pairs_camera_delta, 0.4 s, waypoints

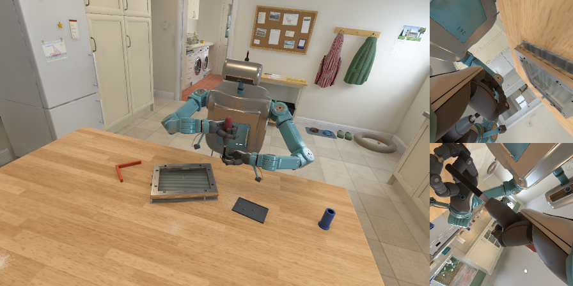R 105 -37 944, 84 33 -42, 53 -40 75, 0, tips 36 63 103, 20 35 71, 5 34 69. L 31 83 1049, -96 16 -21, 26 47 -84, 0, tips 18 -39 106, 19 -52 107, 6 -43 70. Base. Camera 1501, 10 -87 -48

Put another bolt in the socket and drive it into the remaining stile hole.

R: position x=+0 y=+0 z=+0 rotation rx=+0.2 ry=+0.0 rz=+0.1 thumb thumb_x=-1 thumb_y=+2 thumb_z=-1 index index_x=+2 index_y=+12 index_z=-15 middle middle_x=+0 middle_y=+9 middle_z=-12 | L: position x=+1 y=-3 z=-4 rotation rx=+1.7 ry=-4.2 rz=-2.2 grip=+1 thumb thumb_x=+0 thumb_y=-1 thumb_z=+0 index index_x=+1 index_y=+2 index_z=-1 middle middle_x=+0 middle_y=+0 middle_z=+0 | base forward=+0 left=+0 turn_left=+0.0
